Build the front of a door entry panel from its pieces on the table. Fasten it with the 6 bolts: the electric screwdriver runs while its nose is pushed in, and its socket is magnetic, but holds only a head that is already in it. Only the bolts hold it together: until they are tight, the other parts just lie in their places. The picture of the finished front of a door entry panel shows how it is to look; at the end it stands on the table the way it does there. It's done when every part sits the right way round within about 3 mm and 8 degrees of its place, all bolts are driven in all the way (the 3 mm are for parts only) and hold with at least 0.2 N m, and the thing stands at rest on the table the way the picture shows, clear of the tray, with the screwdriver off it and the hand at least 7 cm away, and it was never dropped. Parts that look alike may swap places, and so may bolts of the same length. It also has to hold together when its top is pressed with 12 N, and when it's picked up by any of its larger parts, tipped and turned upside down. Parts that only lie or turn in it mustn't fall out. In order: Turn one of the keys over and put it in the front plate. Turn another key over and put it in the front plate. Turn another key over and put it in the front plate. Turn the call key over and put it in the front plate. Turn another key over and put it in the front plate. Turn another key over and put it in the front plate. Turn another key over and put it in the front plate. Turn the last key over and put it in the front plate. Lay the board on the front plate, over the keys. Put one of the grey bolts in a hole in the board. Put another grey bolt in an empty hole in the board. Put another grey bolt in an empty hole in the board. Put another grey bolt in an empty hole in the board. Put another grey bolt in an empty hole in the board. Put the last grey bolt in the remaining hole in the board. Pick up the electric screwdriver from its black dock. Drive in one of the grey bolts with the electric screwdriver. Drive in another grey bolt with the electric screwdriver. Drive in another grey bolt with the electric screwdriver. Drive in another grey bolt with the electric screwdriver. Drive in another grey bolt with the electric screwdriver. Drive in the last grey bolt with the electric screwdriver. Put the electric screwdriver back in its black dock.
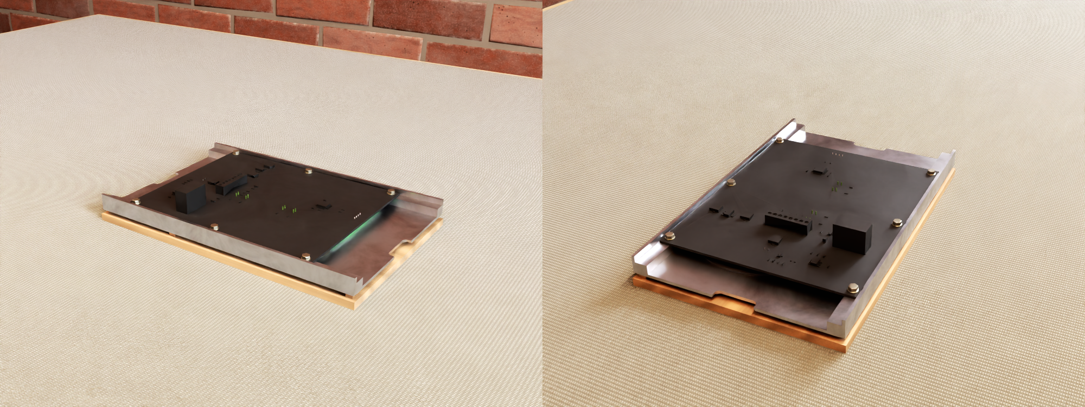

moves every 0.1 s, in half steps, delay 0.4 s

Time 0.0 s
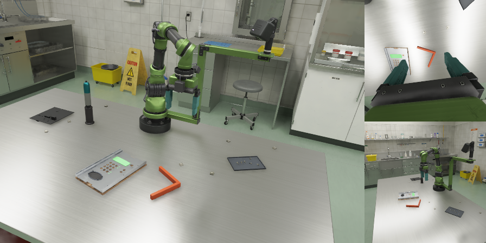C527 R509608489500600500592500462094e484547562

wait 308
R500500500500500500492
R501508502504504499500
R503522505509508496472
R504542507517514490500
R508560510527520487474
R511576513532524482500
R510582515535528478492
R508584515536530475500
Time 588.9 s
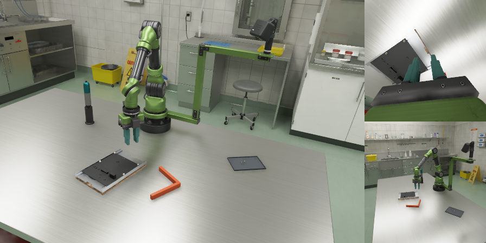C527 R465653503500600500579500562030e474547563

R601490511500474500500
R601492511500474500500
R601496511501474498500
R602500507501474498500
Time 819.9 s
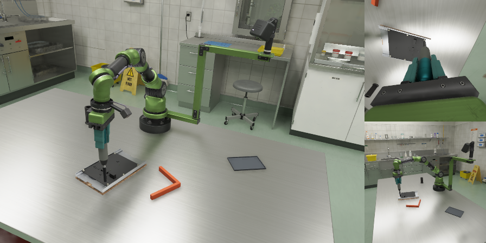C527 R443628452495600502477501403031e460570528

hold
hold
hold
hold
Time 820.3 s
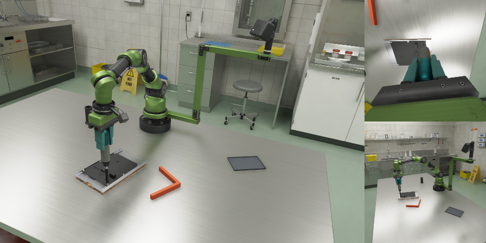C527 R445628452496600503455501410031e462570527

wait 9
R500500500
R499504498
R498504499
R498504499
hold
hold
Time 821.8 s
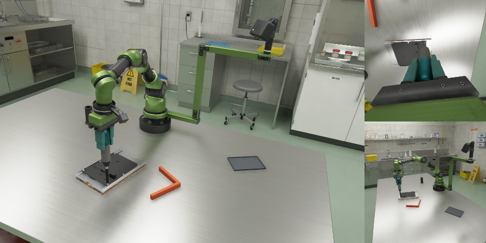C527 R445629452496600503455501411031e462571527

hold
R502500499
hold
R502500501
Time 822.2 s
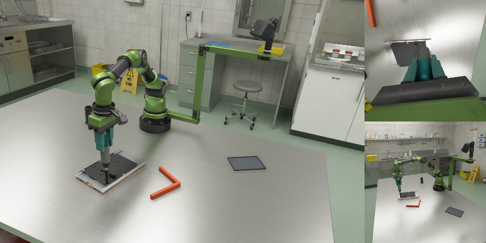C527 R445630452496600503455501411031e461571527

hold
R499500502
R499502502
hold
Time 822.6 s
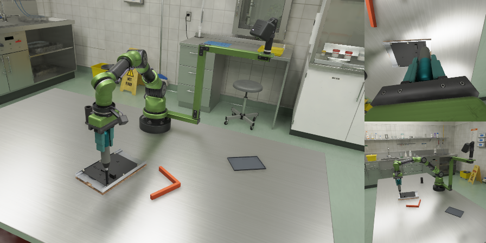C527 R445630452495600503455501411031e462571527

R498498499
R498498499
hold
hold
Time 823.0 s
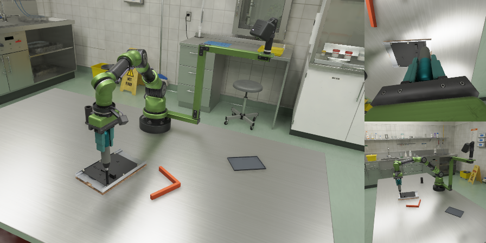C527 R445630452496600503455500411031e461570527

hold
hold
hold
hold
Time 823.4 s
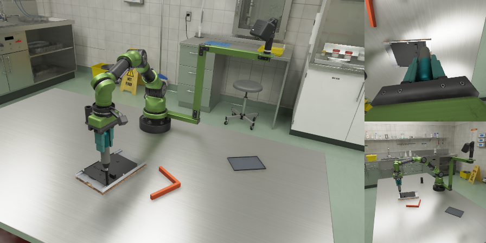C527 R445630452496600503455501411031e461571527

hold
hold
hold
hold
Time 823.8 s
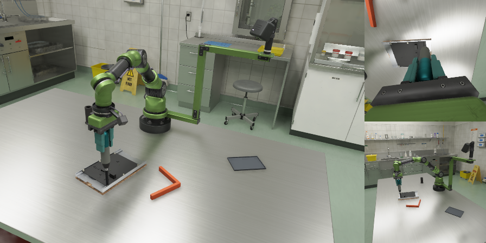C527 R445630452496600503455501411031e461571527

hold
hold
hold
hold
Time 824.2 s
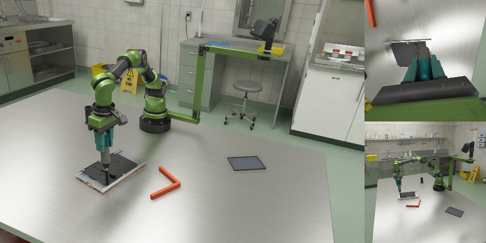C527 R445630452496600503455501411031e461571527

hold
R500500500
R500502500
R500504500
R500506500
R500510500
hold
R500508500
hold
R500510500
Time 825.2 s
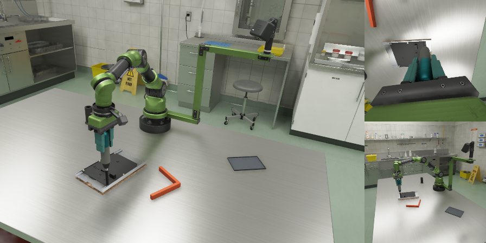C527 R445631452496600503455501411031e461571527

hold
R500510500
R501510498
R501512498
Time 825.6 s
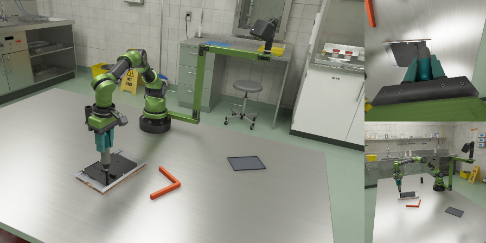C527 R445631452496600503455501411031e461571527

R500512500
hold
R498510499
R498512499
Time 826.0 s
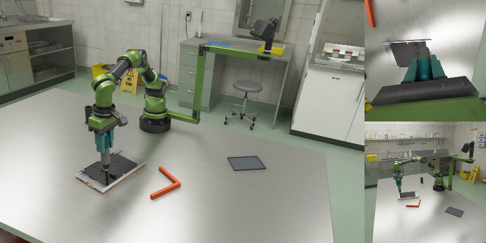C527 R445631452496600503455501411031e461571527

hold
hold
R500510500499500502500
hold
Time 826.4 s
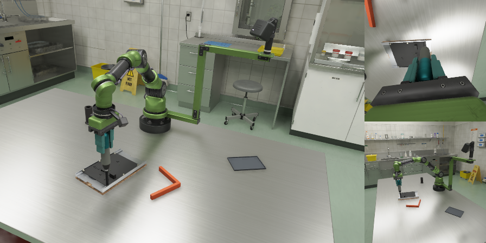C527 R445632452496600503455501411031e461571527

hold
hold
hold
hold
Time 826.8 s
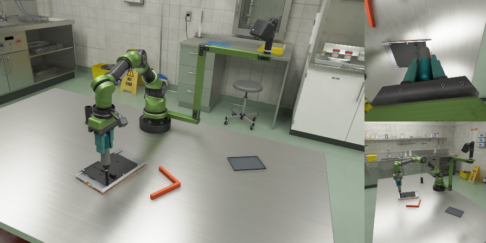C527 R445632452496600503455501411031e461571527

hold
hold
hold
hold
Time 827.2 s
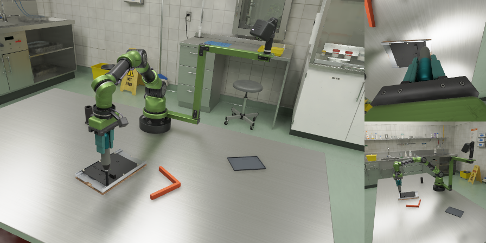C527 R445632452496600503455501411031e461571527

hold
hold
hold
hold
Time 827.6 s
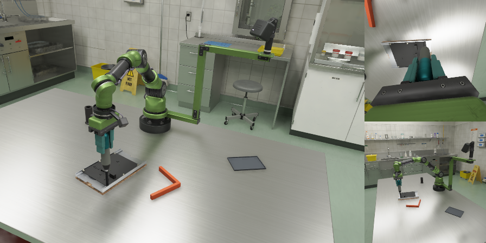C527 R445632452496600503455501411031e461571527

hold
hold
R498502499
R498496499
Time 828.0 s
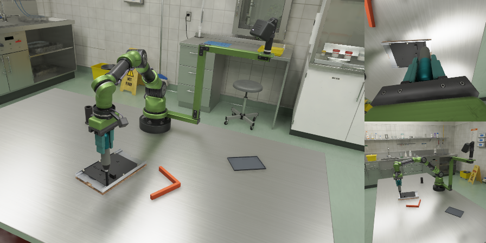C527 R445632452496600503456501410031e461571527

hold
hold
hold
hold
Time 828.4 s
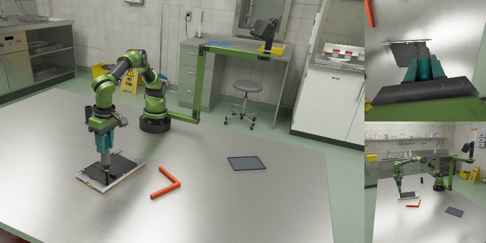C527 R445631452496600503455501411031e461571527

hold
hold
hold
hold
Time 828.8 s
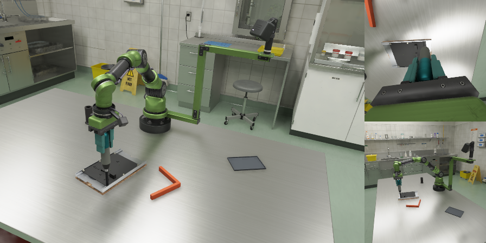C527 R445631452496600503455501411031e461571527

hold
hold
hold
hold
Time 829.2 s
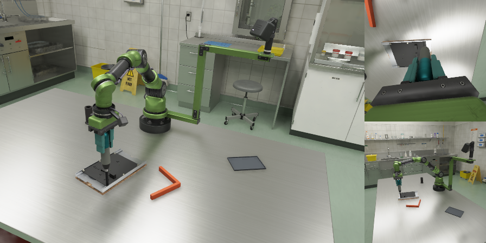C527 R445631452496600503455501411031e461571527

hold
hold
hold
hold
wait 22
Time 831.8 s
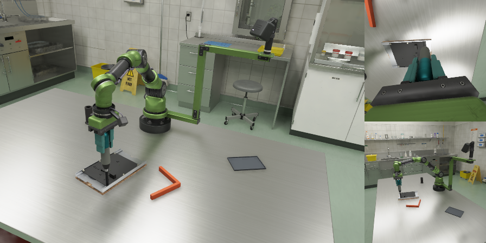C527 R445631452496600503455501411031e461571527

hold
hold
hold
hold
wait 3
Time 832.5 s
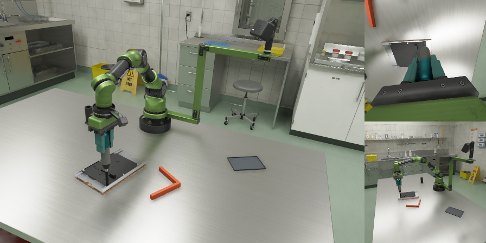C527 R445631452496600503455501411031e461571527

hold
hold
R498502501498500499500
R492500506495500495500e482492514
R485500510492500490500
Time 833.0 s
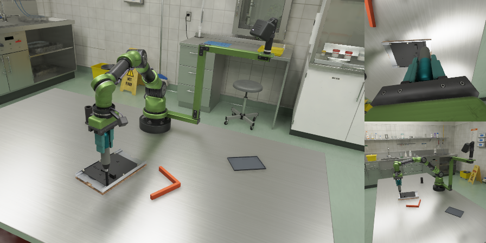C527 R445631452496600503455501411031e461571527

R480502513489500487500
R475502516488500484500
R472504517486500482500
R472506517486500482500
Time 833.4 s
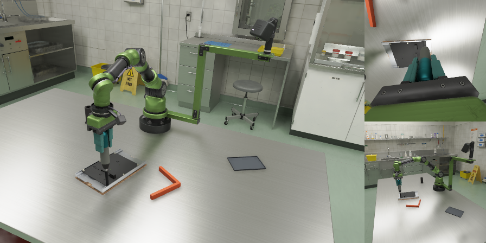C527 R443631453500600500455500411031e458569530

R472506517486500482500
R472508517486500482500
R474510518486502482500
R477508515488502484500
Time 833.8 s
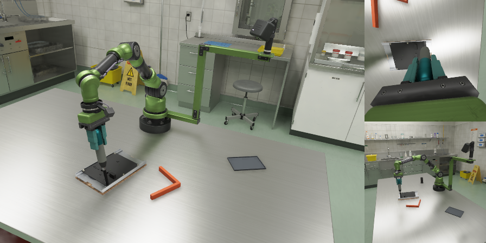C527 R437632457515598490455497411031e451565537

R482502512492500490500
R488494507497500495500
R498486501501504502500
R505478497509510507500
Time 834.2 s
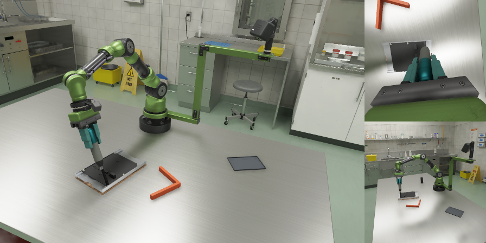C527 R432634461529593480454495411031e444564543

R507470498520522512500
R502468501527536516500
R501470502528550518500
R501478502528558520500
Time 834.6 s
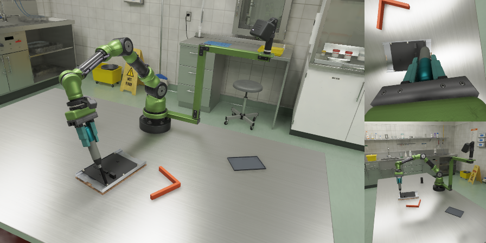C527 R431632462528594480451496413031e445564544

R504484501525560521500
R501492502522560518500
R494496509515562514500
R484496514508562508500
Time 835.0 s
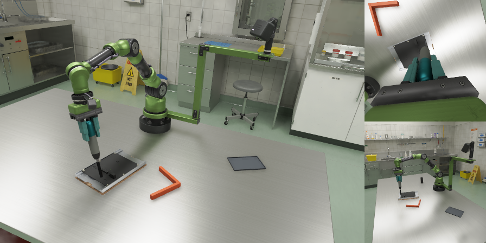C527 R431626462510599494424504435031e453564538

R478496521503560503500
R473498524500558500500
R468500526500552500500
R465500528500540500500e486492515
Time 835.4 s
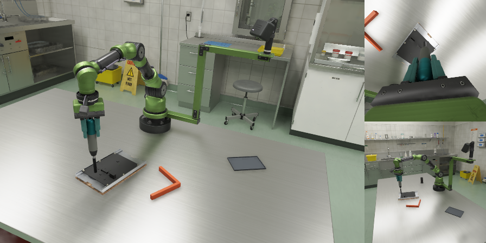C527 R430625464499600505403500477031e458565534

R465504528500524500500
R468506526500510500500
R476504520
R484500512
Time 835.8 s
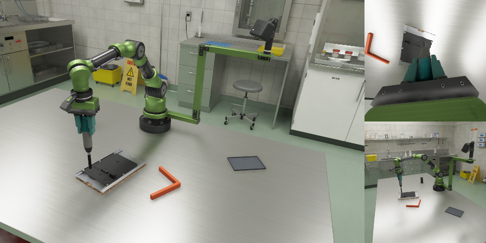C527 R423625469501600505401500516031e456563537

hold
hold
R500500500
hold
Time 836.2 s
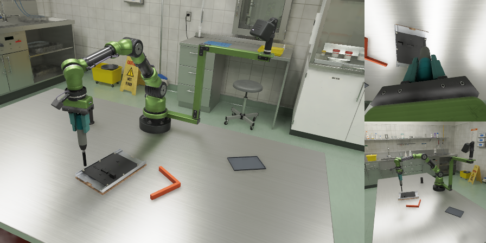C527 R418626474502600505402500520031e454562539

R500498500500502500500
hold
R500498500
hold
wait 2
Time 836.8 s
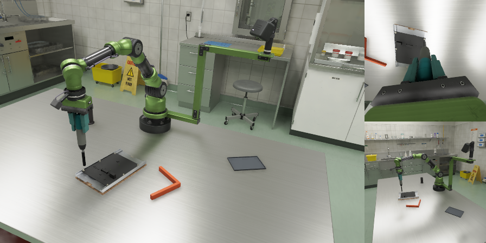C527 R418626474501600505402500521031e454562539

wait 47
R500498500500498500500
R499502496500484500500
R498506491500468500500
R499508487500462500500
R499506487500464500500
R498504493500476500500
hold
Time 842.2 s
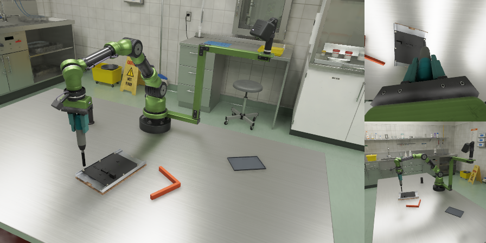C527 R417627473501600506400500509031e454563538

hold
hold
hold
hold
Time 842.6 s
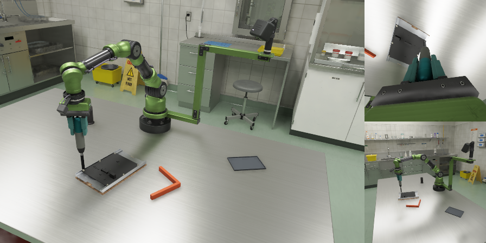C527 R417629471500600506400500491031e453564537

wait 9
R500502500
R500504500
R502504501
R499502502
hold
R498500499
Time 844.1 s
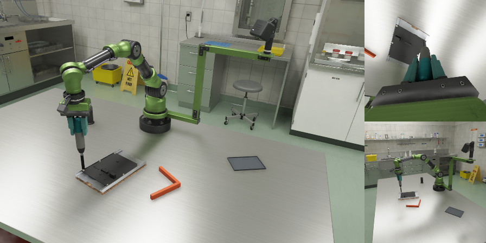C527 R417629471500600505400500491031e453564537

hold
hold
R501498498
hold
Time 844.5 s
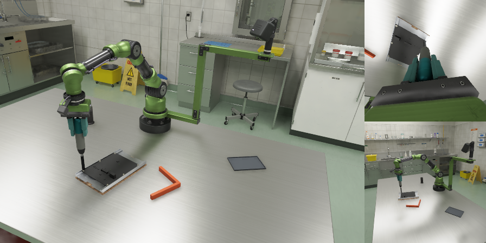C527 R417630472500600505400501491031e453564537

R502498499
hold
R502498501
R499500502
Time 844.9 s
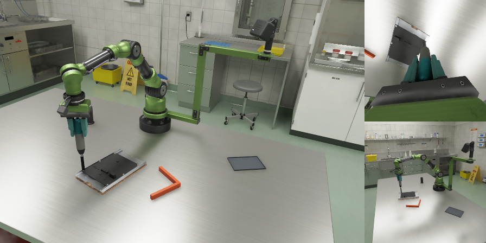C527 R417630471500600505400500491031e453565537

hold
R498500501
hold
hold
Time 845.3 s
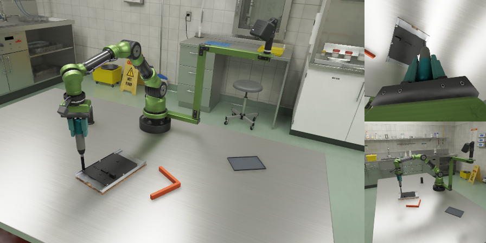C527 R417630471500600505400500491031e453564537

hold
hold
hold
hold
